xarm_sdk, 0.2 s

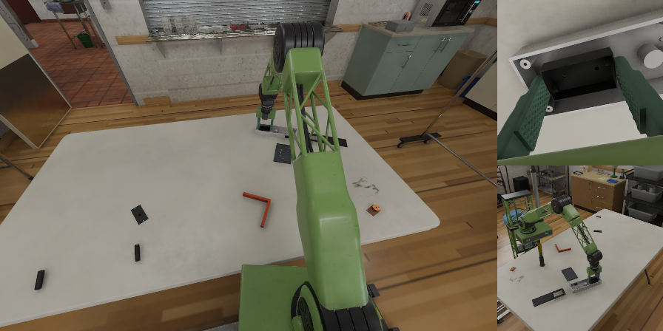R 989 127 27, 0 0 -100, -20 -98 0, 68. Base. Head 2 48. Camera 19 197 747, 67 2 -74, 3 -100 0
arm.set_servo_cartesian([988.5, 127.5, 27.0, -179.8, -0.1, -11.4])
arm.set_gripper_position(556)
base.move(0.0, 0.0, 0.0)
head.move(1.9, 47.9)

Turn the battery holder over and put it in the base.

arm.set_servo_cartesian([989.5, 127.5, 25.5, -179.8, -0.1, -11.4])
arm.set_gripper_position(525)
base.move(-0.1, 0.0, 0.0)
